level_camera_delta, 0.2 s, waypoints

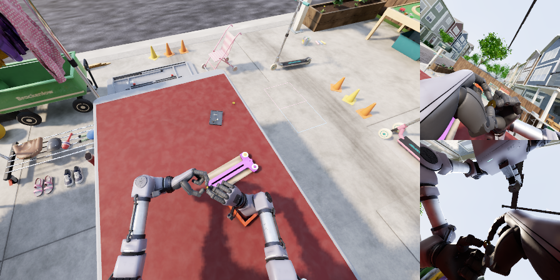R -10 645 196, -86 -18 48, -3 -92 -39, 2, tips 16 34 108, 22 57 109, 5 45 63, -12 43 56, -28 40 51. L -9 652 194, 88 14 -45, -47 37 -80, 4, tips 15 -32 108, 22 -58 109, 5 -44 68, -12 -41 60, -27 -39 54. Base. Head 0 58. Camera 1627, 0 85 53, 100 0 0

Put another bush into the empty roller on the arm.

R500500501500500500501t500499500i500501500m500500500r500500500l500500500 L500500500500500500497t500499499i500503499m500500500r500500500l500500500 E501500
